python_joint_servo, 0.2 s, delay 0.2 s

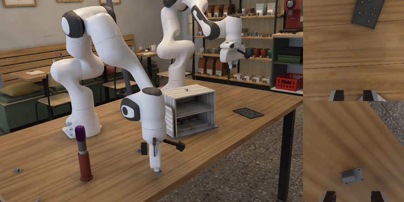R joints -16 32 10 123 -12 26 -41, 621 -403 800, 0 0 -100, 70 -71 0, 45. L joints 28 -29 -41 155 -25 51 -177, 431 439 1008, 0 0 -100, -7 -100 0, 24. Camera 1324 -1063 1343, -70 65 -30, 69 72 -6
right.servo_j([-0.278, 0.565, 0.183, 2.140, -0.217, 0.452, -0.708])
right.gripper.move(0.045)
left.servo_j([0.486, -0.513, -0.722, 2.705, -0.436, 0.884, -3.089])
left.gripper.move(0.024)

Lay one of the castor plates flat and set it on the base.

right.servo_j([-0.112, 0.540, 0.046, 2.145, -0.060, 0.456, -0.114])
right.gripper.move(0.020)
